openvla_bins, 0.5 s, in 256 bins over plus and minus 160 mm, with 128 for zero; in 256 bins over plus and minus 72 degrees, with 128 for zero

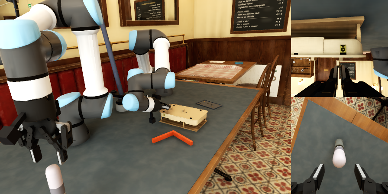R -230 136 469, 6 94 33, -98 -1 20, 61. L 116 50 1090, 66 9 74, -72 -17 67, 6. Camera 1257, -6 -95 -32

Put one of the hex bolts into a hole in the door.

128 128 128 128 128 128 183 129 133 131 128 128 128 1
